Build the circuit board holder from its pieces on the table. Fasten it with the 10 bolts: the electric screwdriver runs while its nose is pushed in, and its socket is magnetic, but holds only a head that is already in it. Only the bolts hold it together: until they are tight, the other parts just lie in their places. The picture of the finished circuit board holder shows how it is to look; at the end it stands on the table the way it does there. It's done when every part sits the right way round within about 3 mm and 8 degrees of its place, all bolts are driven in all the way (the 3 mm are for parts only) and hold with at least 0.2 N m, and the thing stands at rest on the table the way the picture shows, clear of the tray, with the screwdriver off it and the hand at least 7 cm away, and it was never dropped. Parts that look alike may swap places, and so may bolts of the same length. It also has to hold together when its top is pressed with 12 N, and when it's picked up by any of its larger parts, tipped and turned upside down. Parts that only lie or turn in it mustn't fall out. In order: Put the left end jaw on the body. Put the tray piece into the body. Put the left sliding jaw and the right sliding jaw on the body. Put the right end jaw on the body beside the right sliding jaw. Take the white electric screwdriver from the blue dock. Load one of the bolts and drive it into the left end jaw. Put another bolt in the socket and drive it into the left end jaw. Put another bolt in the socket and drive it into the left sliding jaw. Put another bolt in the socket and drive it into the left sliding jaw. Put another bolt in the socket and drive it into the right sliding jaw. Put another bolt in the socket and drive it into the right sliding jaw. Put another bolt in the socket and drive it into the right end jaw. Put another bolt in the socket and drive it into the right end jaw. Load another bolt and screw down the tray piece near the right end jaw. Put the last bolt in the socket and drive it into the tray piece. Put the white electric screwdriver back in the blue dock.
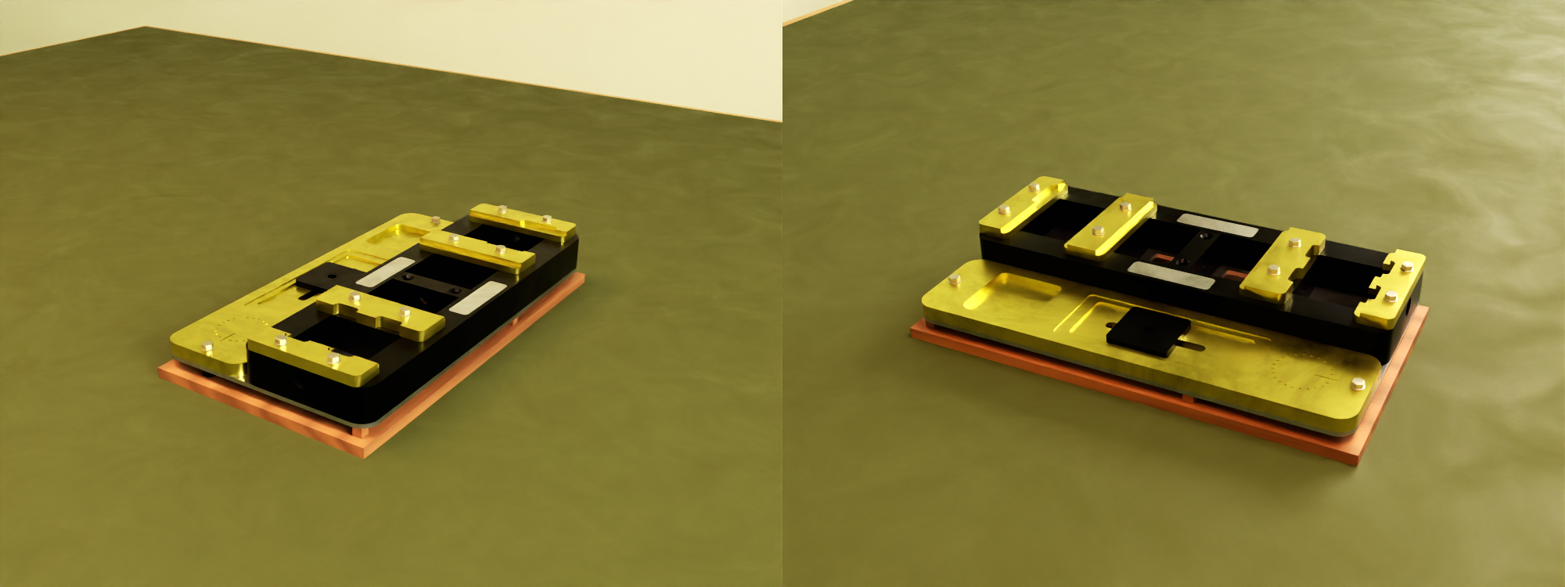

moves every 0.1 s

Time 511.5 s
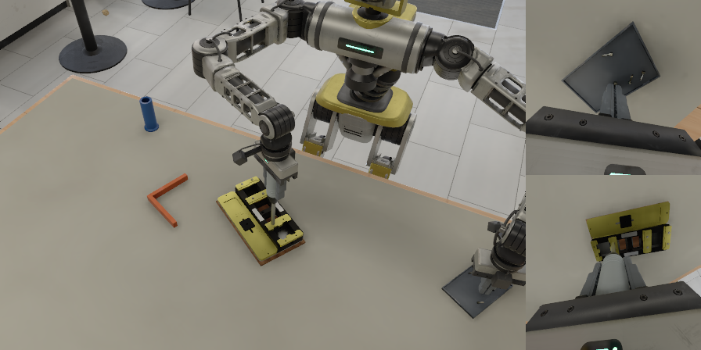C547 R509717437499600500444500583038e469664497 L634755394499600502597502477001e671684453

L472488517509492507500
L462491524512490509500
R500507500 L455492528515488510500
L453493529517487511500e491505493
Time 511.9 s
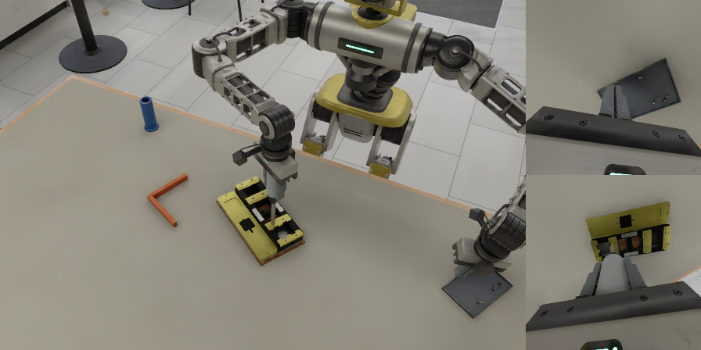C547 R509718437500600500444500583038e469664497 L619751404484597517598517494001e669686451

R500507500 L451493530518487511500
L451492530518487510500
R500507500 L451492531519488509500
L451492530520488508500
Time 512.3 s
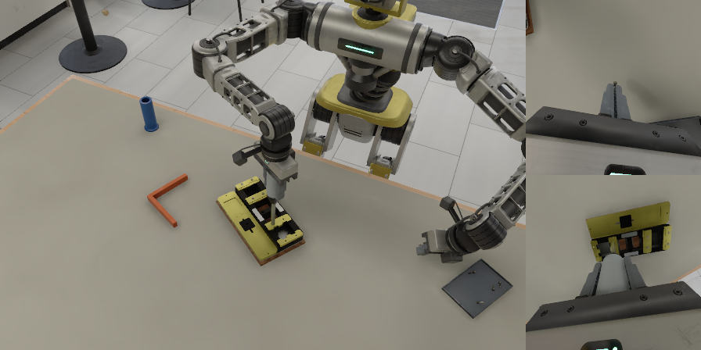C547 R509718437500600500444500583038e469664497 L597747417465586538593530519001e664689448

L451491529520488508500
R500507500 L452491529520489507500
L453491529521490507500
R500507500 L452491528522491506500
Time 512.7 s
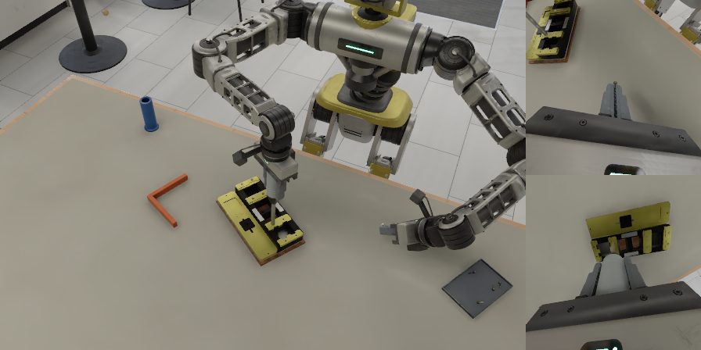C547 R509718437500600500444500583038e469664497 L575743430448566554585530544001e657696447

L452491529522492506500
L452490528522492505500
L453490528523493505500e477518500
L453490528523495505500
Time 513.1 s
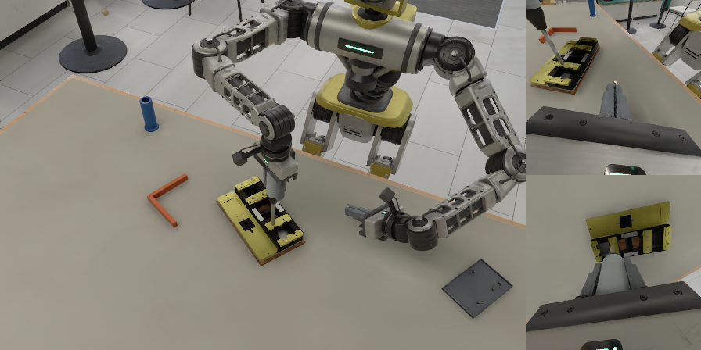C547 R509718437500600500444500583038e469664497 L554739442437541566576518562001e647705446

L456491526522495504500
L461492523519496503500
R500507500 L469493518515497502500
L478495513511498502500
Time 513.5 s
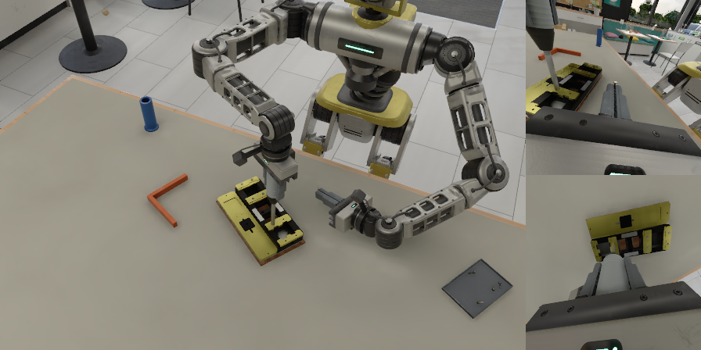C547 R509718437500600500444500583038e469664497 L537735452432517571572503569001e636713448

L488497507506499501500
L495499502
L499500500
hold
hold
